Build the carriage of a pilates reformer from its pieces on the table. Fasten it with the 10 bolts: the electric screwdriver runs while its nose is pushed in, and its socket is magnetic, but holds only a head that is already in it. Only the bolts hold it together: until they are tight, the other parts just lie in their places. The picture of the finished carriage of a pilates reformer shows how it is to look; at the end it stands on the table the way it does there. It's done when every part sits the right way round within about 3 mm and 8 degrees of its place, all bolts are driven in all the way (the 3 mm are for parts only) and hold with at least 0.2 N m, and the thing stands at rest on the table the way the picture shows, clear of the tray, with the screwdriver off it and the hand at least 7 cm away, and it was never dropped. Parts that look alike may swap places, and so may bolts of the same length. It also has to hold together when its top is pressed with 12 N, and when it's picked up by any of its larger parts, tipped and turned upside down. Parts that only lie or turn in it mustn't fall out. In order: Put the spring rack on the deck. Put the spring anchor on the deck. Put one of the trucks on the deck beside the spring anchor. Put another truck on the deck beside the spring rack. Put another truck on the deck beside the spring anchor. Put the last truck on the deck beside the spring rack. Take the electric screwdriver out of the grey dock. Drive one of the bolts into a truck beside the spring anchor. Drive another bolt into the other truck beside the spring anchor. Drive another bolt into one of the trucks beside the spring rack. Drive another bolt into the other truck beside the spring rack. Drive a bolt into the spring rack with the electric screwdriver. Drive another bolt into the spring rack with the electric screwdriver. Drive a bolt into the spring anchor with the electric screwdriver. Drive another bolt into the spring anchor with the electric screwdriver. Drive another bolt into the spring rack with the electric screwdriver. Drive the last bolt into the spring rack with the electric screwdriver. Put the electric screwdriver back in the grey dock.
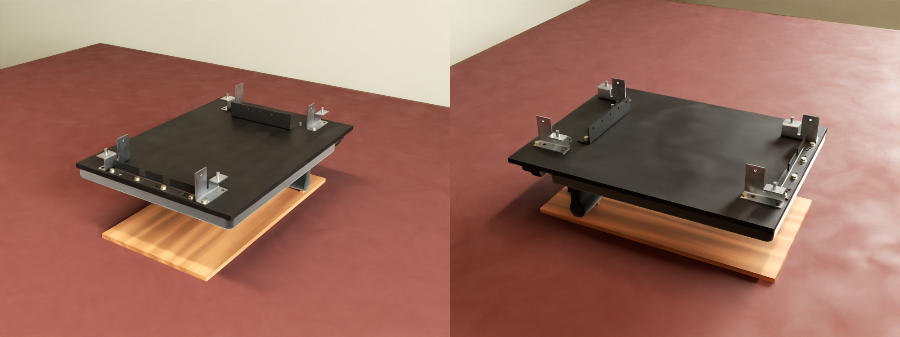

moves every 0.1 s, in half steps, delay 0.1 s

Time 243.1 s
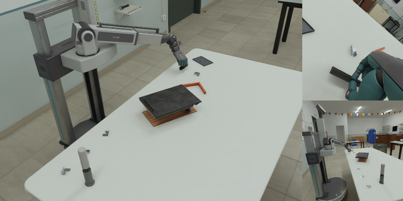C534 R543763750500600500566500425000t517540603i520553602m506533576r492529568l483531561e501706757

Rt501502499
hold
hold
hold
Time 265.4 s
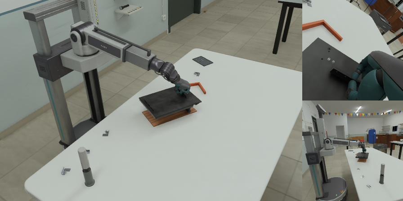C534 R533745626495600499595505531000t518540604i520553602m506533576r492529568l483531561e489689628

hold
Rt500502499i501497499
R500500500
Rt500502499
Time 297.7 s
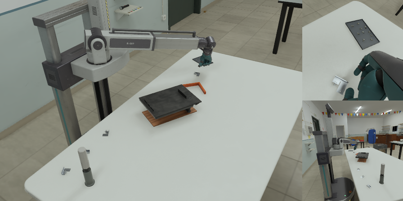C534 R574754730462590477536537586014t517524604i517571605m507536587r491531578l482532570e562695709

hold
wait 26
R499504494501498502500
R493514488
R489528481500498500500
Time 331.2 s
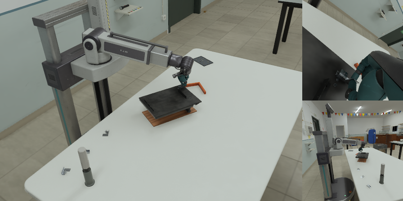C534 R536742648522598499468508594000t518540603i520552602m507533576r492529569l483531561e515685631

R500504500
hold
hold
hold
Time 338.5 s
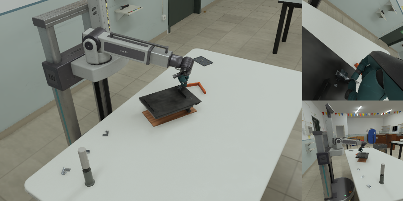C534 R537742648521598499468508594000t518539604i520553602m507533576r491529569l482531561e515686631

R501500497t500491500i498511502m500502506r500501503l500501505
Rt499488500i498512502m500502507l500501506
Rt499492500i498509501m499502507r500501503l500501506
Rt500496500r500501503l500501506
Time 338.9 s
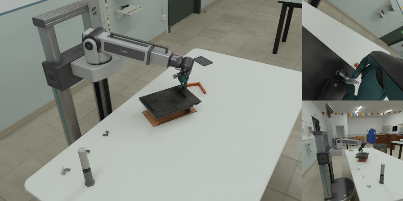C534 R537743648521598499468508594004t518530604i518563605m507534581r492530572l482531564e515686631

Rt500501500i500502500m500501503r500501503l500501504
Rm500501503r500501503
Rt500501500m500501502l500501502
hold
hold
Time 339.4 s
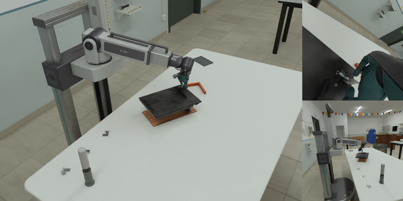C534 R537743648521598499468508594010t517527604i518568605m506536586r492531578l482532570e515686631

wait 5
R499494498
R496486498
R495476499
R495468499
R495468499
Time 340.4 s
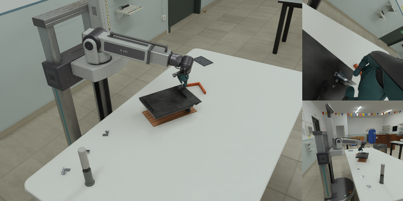C534 R536740648521598499468508594010t517527604i518568605m506536586r492531578l482532570e514684631

R494474497
R496486498
hold
hold
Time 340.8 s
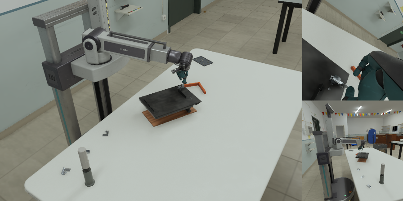C534 R535734648521598499468508594010t517527604i518568605m506536586r492531578l482532570e513679631

hold
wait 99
R499496498
R499490498
R501484497
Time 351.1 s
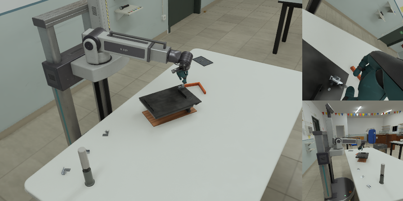C534 R535734648521598499468508594010t517527604i518568605m506536586r492531578l482532570e513679631

R501482497
R499486498
R499492498
hold
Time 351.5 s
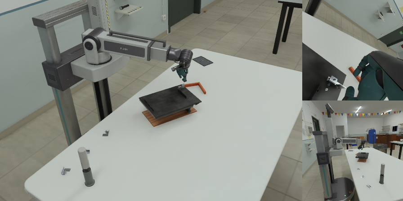C534 R535731648521598499468508594010t517527604i518568605m506536586r492531578l482532570e513677631

hold
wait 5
B499501500
B496506500
B491514500
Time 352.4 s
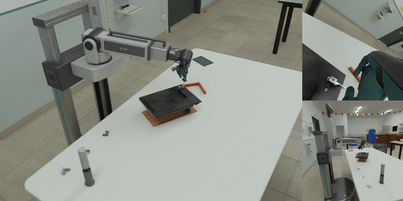C534 R535730648521598499468508594010t517527604i518568605m506536586r492531578l482532570e513676632

B486522500
B481529500
R500500500 B477535500
B474540500
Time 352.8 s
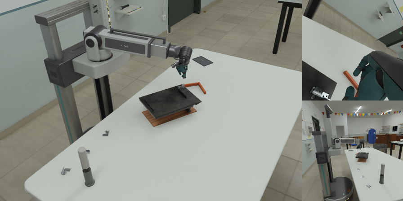C534 R535731660521598499468508594010t517527604i518568605m506536586r492531578l482532570e513676642

B473542500
B472543500
B472543500
B473541500
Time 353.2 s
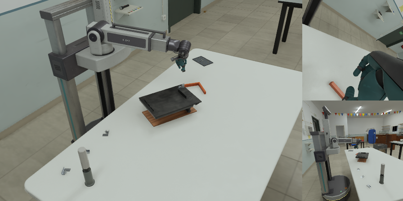C534 R535731682521598499468508594010t517527604i518568605m506536586r492531578l482532570e514676662

B476536500
B480531500
B484524500
B489516500
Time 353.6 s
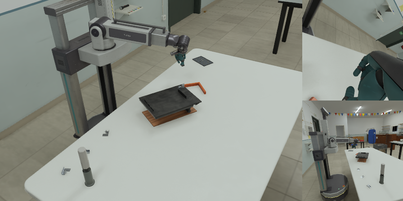C534 R536730699521598499468508594010t517527604i518568605m506536586r492531578l482532570e514676681

B495508500
hold
hold
hold
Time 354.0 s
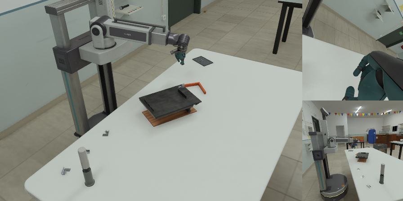C534 R536731703521598499468508594010t517527604i518568605m506536586r492531578l482532570e514676686

hold
hold
hold
hold
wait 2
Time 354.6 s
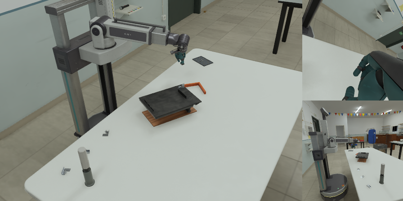C534 R536731703521598499468508594010t517527604i518568605m506536586r492531578l482532570e514676686

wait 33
Rt500499500i500501500
R499500491500504500500t500497500i500503500
R497500483498508501500
R493498472497516499500
R490498459497522499500i499501500
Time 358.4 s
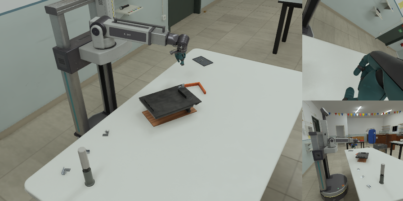C534 R535731701520598497472509596014t517525604i518571605m506536587r492531578l482532570e514676685

R488498447496528500500
R485500437494534501500
R482500432495536503500
R481500430495536503500
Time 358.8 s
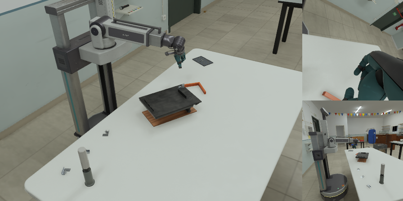C534 R532730689518598490494512599014t517524604i517572605m506536587r492531578l482532570e507675678

R481502430497538502500
R477502432497538502500
R475502433498536504500
R475504433496536505500
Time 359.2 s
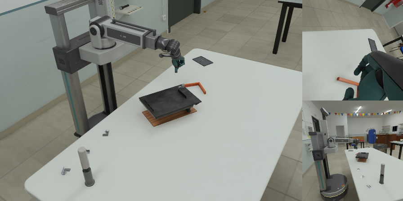C534 R527731675513598484521514597014t517524604i517572605m506536587r492531578l482532570e499675669

R474504432498538504500
R473502430498538504500
R471502429499536505500
R471504429500536504500
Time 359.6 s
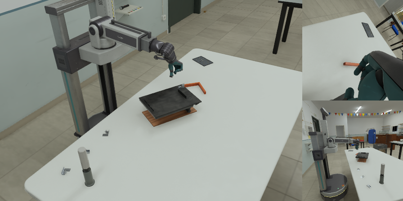C534 R521731660504598480546516587014t517524604i517572605m506536587r492531578l482532570e491675660

R468504428499538503500
R466504429499538503500
R464504430500536504500
R464506430500536504500
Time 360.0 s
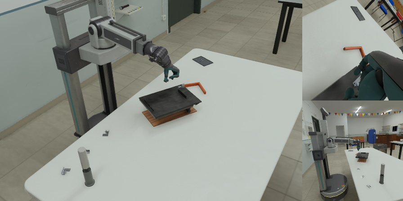C534 R514732645497598481568516572014t517524604i517572605m506536587r492531578l482532570e483676651

R464506430500536504500
R463506431501538502500
R461506432501538502500
R458504432502536503500
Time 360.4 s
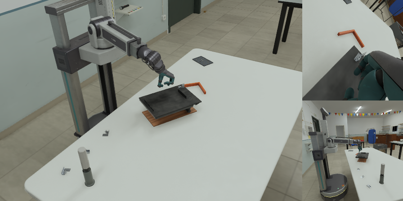C534 R506733631490598485585517551014t517524604i517572605m506536587r492531578l482532570e475677641

R457506430502536503500
R455508429502536503500
R453508430502538503500
R453506430504538502500
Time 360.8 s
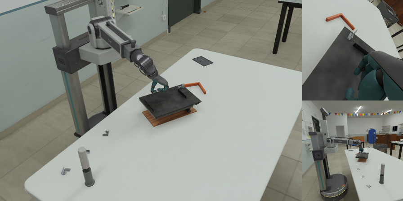C534 R496735616484598491595518527014t517524604i517572605m506536587r492531578l482532570e466678632

R451506431504536502500
R449508432503536501500
R448510433503538501500
R446510434504538502500
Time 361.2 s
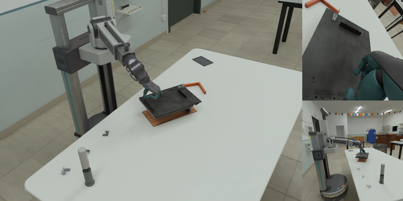C534 R485736602482598499598518500014t517524604i517572605m506536587r492531578l482532570e457679622

R443508434504536502500
R443508434504536502500
R441508435504536500500
R441510435504536500500
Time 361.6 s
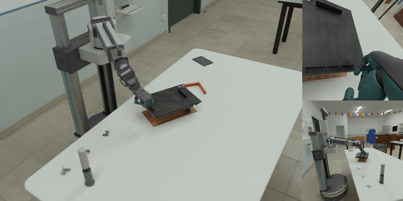C534 R472738588482598508595519474014t517524604i517572605m506536587r492531578l482532570e447680613

R438512437504536500500
R436512438505538501500
R433510437505538501500
R433510437504536500500
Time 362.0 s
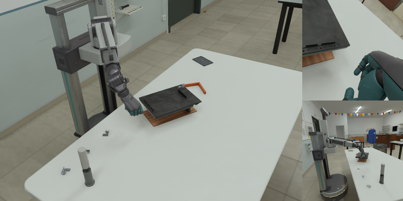C534 R458740575486598517584520450014t517524604i517572605m506536587r492531578l482532570e436683603

R432512438504536500500
R430512439506536499500
R428514440506536499500
R428514443506536499500
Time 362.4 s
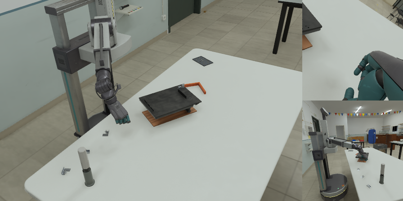C534 R443743562494597525569522431014t517524604i517572605m506536587r492531578l482532570e424685593

R426514444506536499500
R423514443506536499500
R420516445506536499500
R418516446506536499500
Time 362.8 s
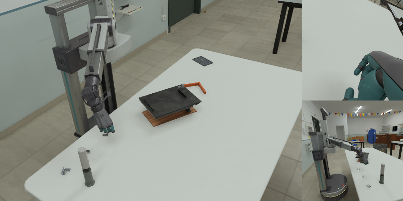C534 R427746550503595531548525416014t517524604i517572605m506536587r492531578l482532570e411687583

R417518449506536499500
R417518449505536497500
R415518452507536496500
R414518455510536497500
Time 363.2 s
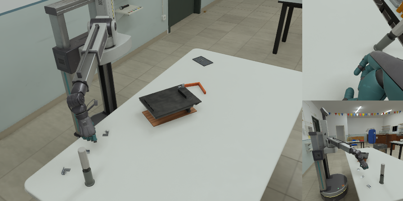C534 R409750539514593533525529408014t517524604i517572605m506536587r492531578l482532570e396691573

R420518461510534497500
R431518468508528498500
R449516476506522499500
R465510483504516500500
